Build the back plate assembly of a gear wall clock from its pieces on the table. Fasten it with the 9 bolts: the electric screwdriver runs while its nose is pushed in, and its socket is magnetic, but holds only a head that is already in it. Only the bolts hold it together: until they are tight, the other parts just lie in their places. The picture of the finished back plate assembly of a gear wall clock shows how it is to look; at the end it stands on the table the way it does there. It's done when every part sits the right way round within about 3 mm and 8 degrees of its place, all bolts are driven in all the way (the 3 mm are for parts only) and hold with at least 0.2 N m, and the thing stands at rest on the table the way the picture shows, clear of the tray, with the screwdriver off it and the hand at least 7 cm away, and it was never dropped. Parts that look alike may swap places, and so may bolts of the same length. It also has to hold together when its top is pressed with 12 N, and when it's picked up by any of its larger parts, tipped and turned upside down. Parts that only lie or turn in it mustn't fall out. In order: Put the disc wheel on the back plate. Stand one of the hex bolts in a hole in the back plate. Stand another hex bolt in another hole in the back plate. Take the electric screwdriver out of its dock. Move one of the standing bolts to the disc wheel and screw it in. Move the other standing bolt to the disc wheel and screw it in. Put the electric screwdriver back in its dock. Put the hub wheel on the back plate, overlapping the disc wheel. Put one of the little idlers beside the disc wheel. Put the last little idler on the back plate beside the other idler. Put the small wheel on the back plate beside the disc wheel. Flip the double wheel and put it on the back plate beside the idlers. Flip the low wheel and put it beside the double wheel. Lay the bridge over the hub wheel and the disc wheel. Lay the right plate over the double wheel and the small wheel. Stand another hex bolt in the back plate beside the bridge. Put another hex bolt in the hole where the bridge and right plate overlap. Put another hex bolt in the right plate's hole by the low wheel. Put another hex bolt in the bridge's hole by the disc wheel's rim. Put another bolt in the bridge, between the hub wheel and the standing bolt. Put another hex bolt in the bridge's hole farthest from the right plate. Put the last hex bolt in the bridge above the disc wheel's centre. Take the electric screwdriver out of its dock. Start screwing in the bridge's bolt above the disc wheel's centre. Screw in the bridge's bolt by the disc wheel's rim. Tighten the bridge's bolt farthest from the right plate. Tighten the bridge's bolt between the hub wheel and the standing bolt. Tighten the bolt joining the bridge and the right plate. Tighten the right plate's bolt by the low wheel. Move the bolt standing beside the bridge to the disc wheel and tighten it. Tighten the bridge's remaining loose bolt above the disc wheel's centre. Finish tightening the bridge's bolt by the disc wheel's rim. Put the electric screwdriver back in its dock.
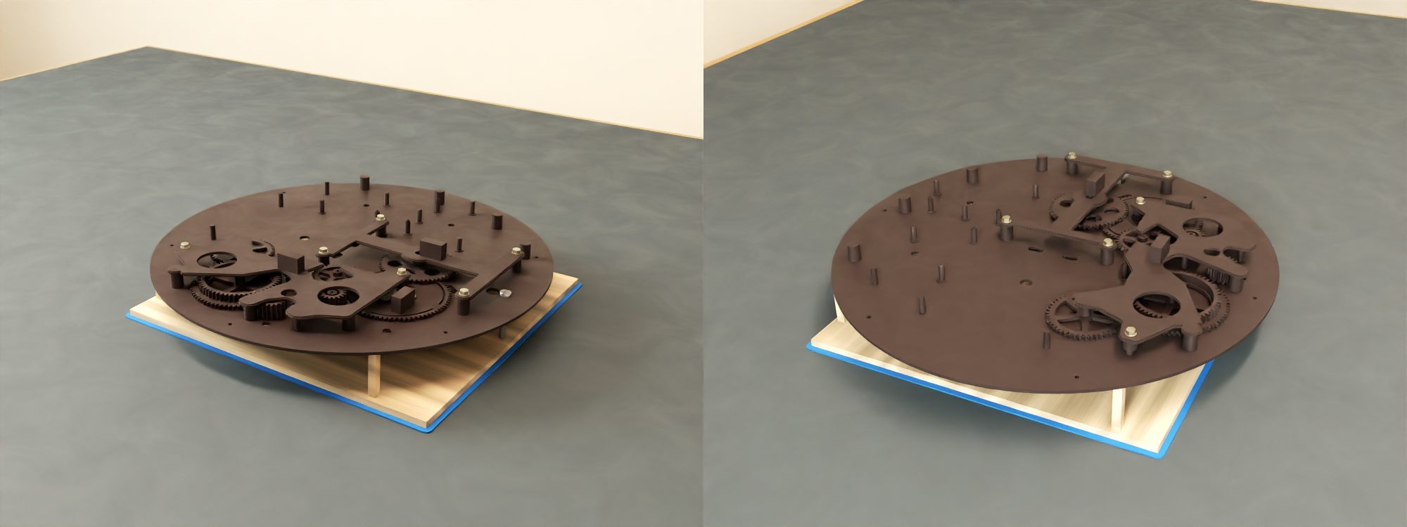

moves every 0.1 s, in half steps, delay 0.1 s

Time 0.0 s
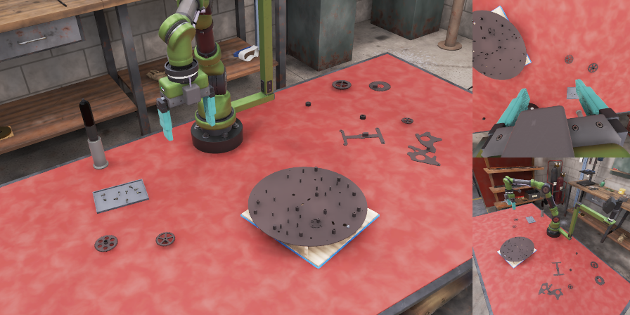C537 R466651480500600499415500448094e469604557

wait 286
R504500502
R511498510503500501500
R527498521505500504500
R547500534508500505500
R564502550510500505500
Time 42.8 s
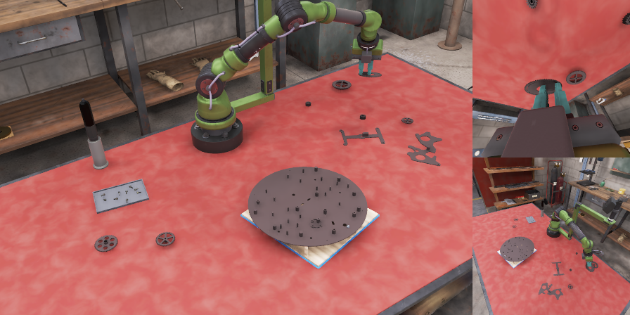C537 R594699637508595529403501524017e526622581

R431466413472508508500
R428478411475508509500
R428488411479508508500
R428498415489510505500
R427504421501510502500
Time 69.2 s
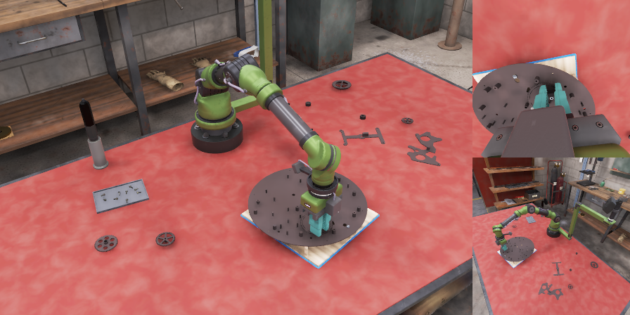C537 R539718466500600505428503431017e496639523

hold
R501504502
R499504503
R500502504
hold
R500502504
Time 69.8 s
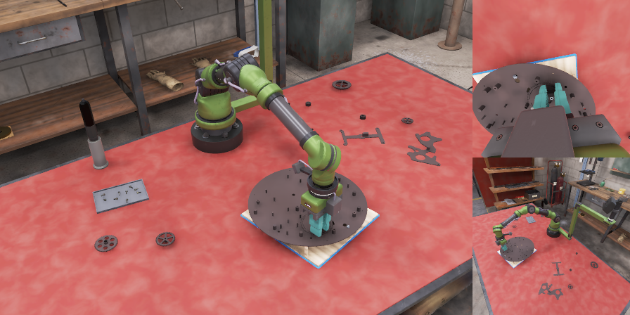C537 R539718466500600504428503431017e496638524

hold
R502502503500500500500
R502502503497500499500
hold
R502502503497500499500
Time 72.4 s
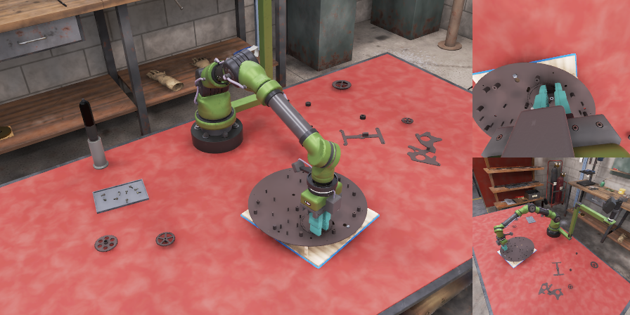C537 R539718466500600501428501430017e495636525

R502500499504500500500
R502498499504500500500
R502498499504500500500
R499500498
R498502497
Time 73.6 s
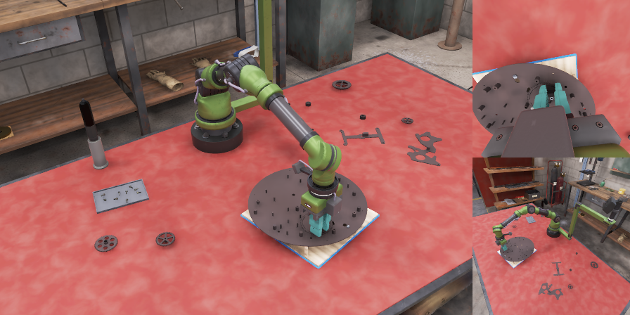C537 R539718466499600505428503430017e496639524

hold
R502502503499502498500
hold
R502502503497500499500
R502502503497500499500
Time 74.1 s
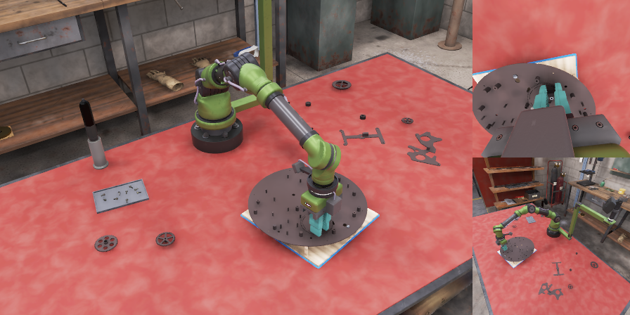C537 R539718466500600503428502431017e496637524

R502502503497500499500
R501504502497500499500
hold
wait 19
R501502502502500499500
R502500499504500500500
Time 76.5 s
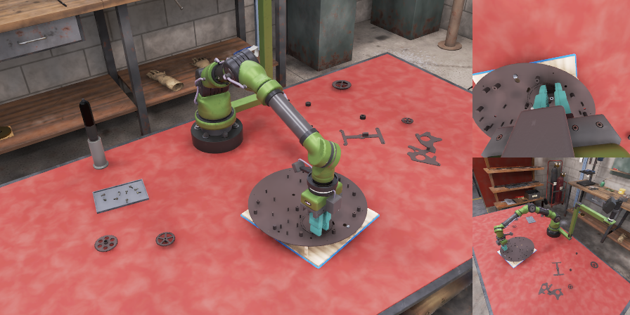C537 R539718466500600501428500430017e496636525

R501498497506502499500
R501498497504502500500
R499500498503500501500
R500502500
R500504500
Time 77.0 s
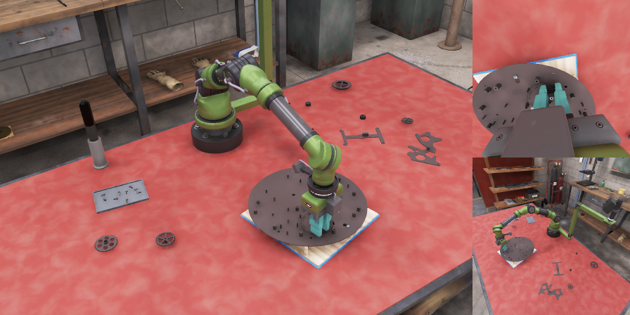C537 R539718466500600505428503431017e496639524

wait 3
R501502502
R499502503
R500502504
hold
hold
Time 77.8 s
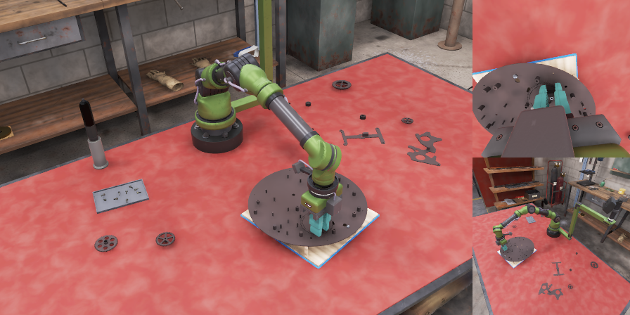C537 R539718466499600504428503430017e496638524

R502502503499500498500
R501502502496500498500
hold
R501502502497502499500
R503502501
R503502501497500499500
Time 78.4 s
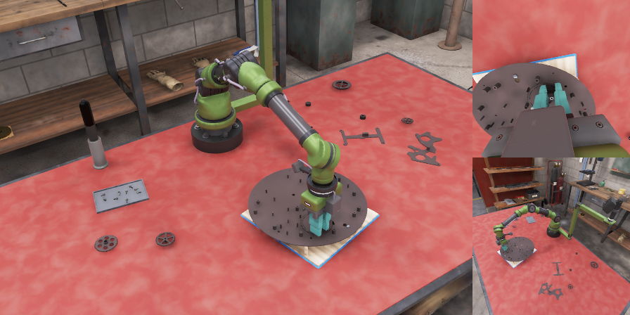C537 R539718466500600501428501431017e495637525

hold
hold
R502504499
hold
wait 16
R500502500502500499500
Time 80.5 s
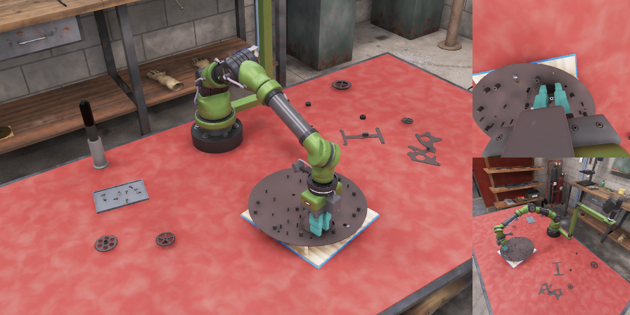C537 R539718466500600501428501431017e495636525

R500500500504500500500
R501498497504500500500
hold
R501500497502500499500
hold
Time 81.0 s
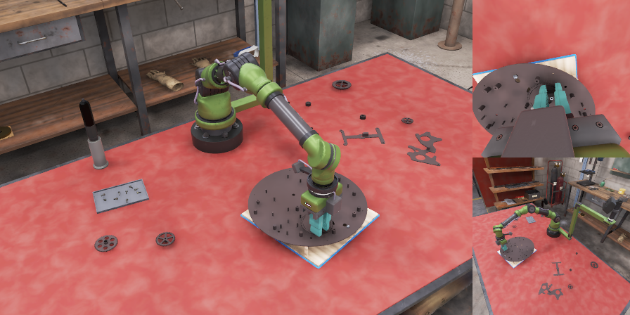C537 R539718466500600504428503430017e496638524

R500502500
hold
R501502502
R501504502
R502504503
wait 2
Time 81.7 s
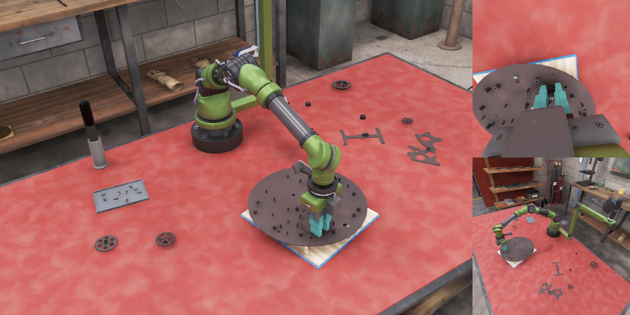C537 R539718466500600504428503430017e496638524

R502504503
R500504504
R500504504497500499500
hold
R501502502497502499500
hold
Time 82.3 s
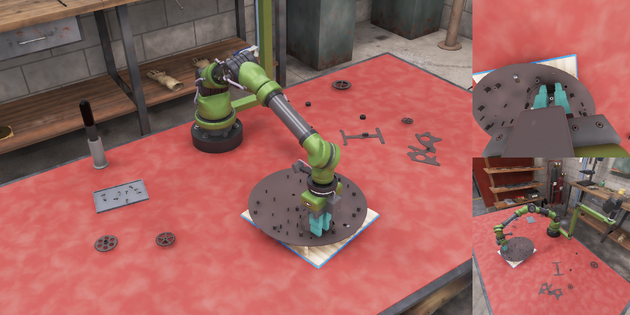C537 R539718466500600501428501431017e495637525

R501504502497500499500
hold
hold
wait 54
R503502501501500502500
R503500498504500502500
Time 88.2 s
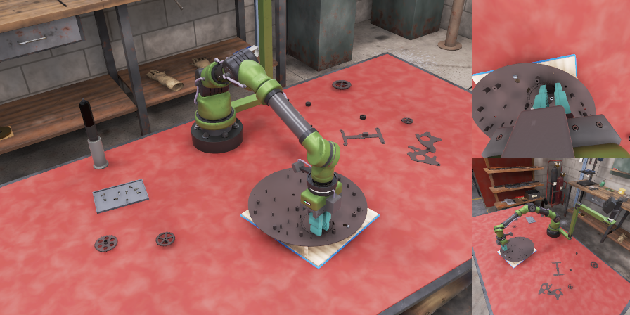C537 R539718466499600500428500430017e496636525

R504500500504500502500
R500500500502500503500
hold
hold
R500500500
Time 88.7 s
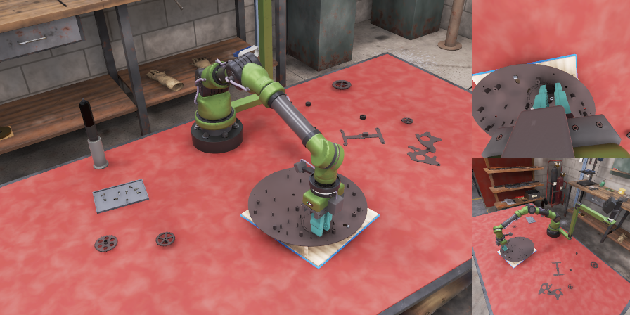C537 R540718466498600502428500430017e497638524

hold
R498500501
hold
R499500503
R499502503
R499502503
R498502504
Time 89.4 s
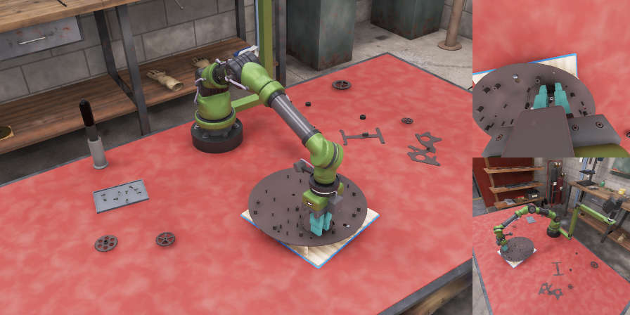C537 R539718466498600502428500430017e497637525

hold
hold
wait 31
R499500503
R499498503501500497500
R499500503499500494500
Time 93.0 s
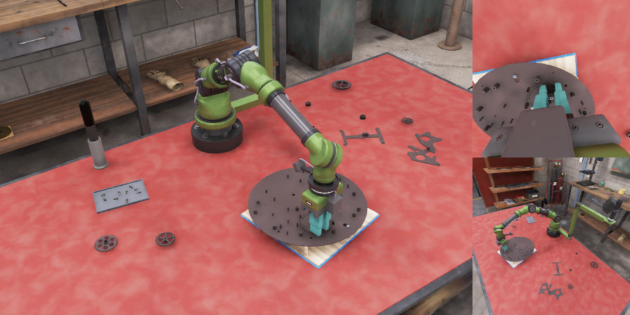C537 R539718467499600502428501430017e496637525

R500500500497500495500
hold
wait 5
R499500498
hold
R497500499
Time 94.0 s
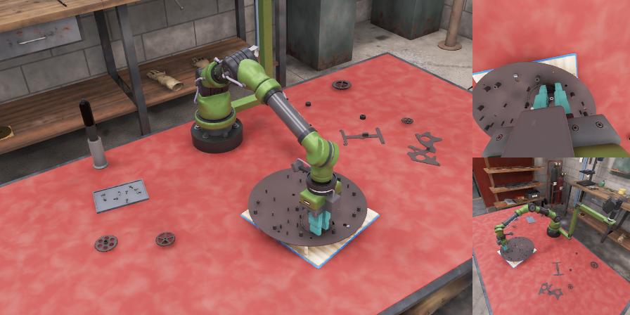C537 R539718466501600500428501430017e495635525

R497500499
hold
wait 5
R500498500
R502498499
R503498501
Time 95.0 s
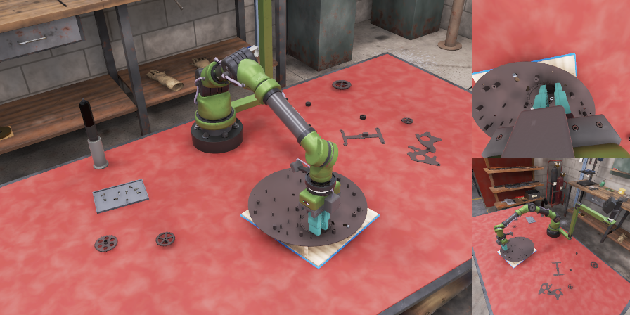C537 R539717466501600500428501430017e495635525

R503500501
hold
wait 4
R498500501
hold
hold
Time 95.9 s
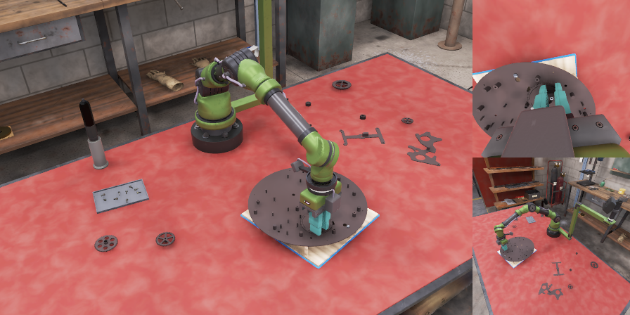C537 R539717466501600500428501430017e495635525

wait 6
R500502500
R500506500
R500506500
hold
hold
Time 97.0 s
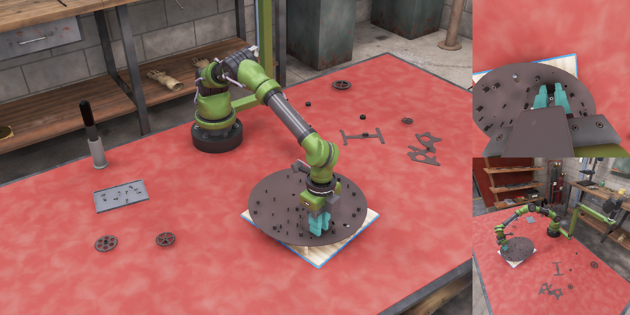C537 R539718466501600501428501430017e495636525

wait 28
R500502500500500500515
R500502500500500500507
hold
hold
hold
hold
hold
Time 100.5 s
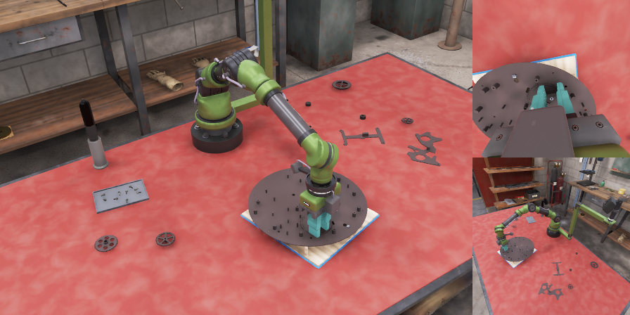C537 R539718466501600501428501430024e495636525

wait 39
R500496500
R500490500
R497480499500500500536
R491466501e488486503
R479460504501502502500
R458468512504502502500
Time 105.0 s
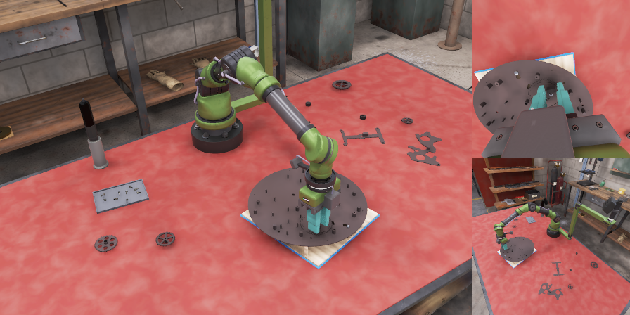C537 R538713466501600501428501430037e492632526

R437478520505504504500
R420490527506504506500
R409498528507504507500
R405500529507504507500
R402498528507506507500
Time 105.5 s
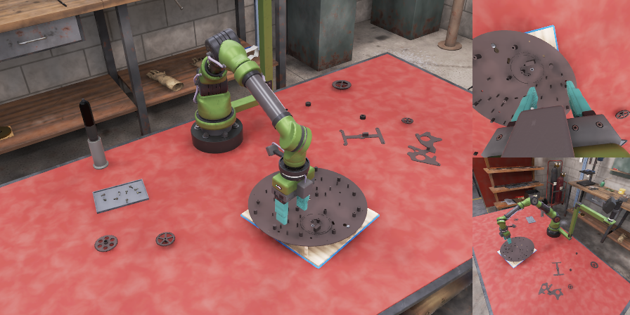C537 R518709473496600505426501433060e481622532

R402500528507506507500
R403502530509504506500
R402502528509504506500
R399502528510506508500
R399502528508506509500
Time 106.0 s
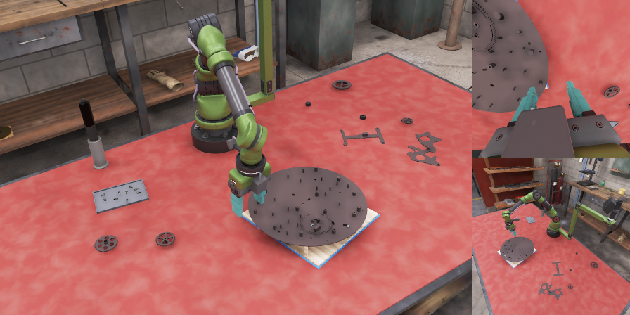C537 R488709482490599514422501437060e472615538

R399498528507504507500
R402496528509504506500
R403494530509504506500
R398498529507506507500
R396500530507506507500
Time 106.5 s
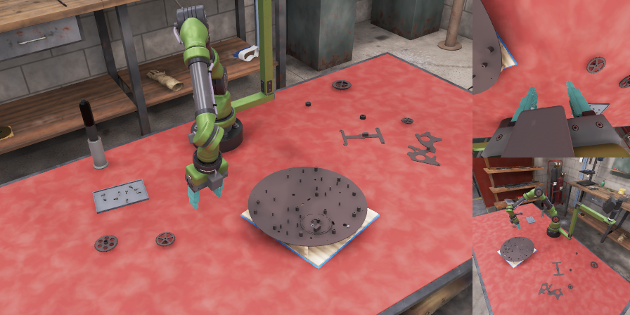C537 R463708489485597520420500440060e464611543

R400498529509504506500e466498510
R404496532509504506500
R404498532509504506500
R401500531509504506500
R400502529509506506500
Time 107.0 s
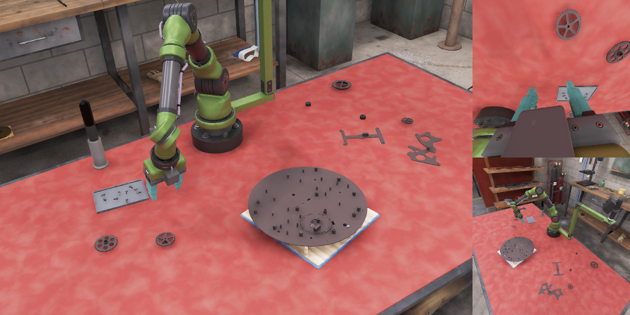C537 R436708498481594528417500444060e456611545

R403508530506506506500e481510493
R417524526506504506500
R436534519505502504500
R454530513504502502500e492518476
R474520507502502503500
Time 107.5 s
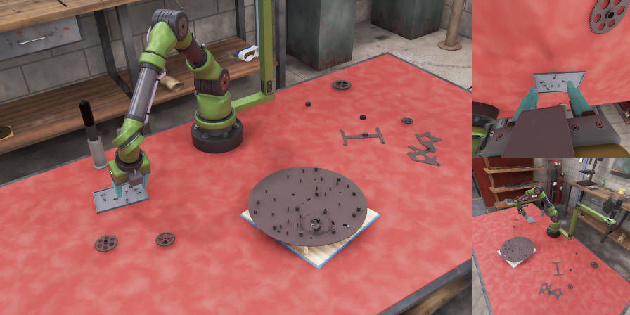C537 R413714505479591535415500448060e451615541

R489510502
hold
hold
hold
hold
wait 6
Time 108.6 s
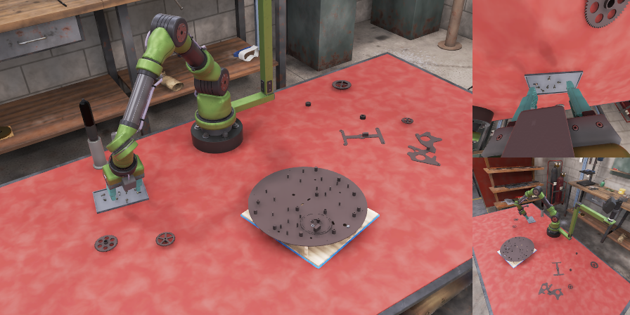C537 R411715505477591535415499448060e451616540

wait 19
R500500500500500500460
R495500503506500501460
R488498507513500506460
R476496515524496516460
R463494521536492524500
R450500526546480532500
R442508527549466537500
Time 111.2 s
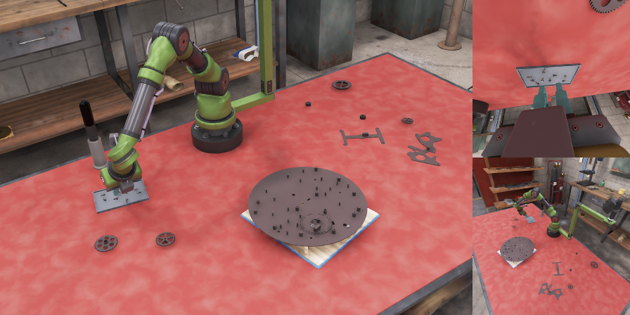C537 R405715509464577553417500444016e454624531

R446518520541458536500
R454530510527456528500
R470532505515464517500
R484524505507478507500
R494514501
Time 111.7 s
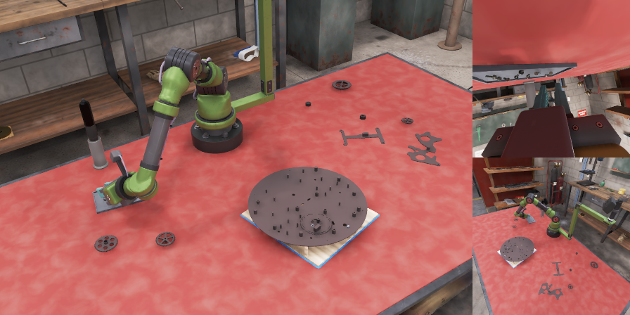C537 R393721513429548552441501419016e460632523

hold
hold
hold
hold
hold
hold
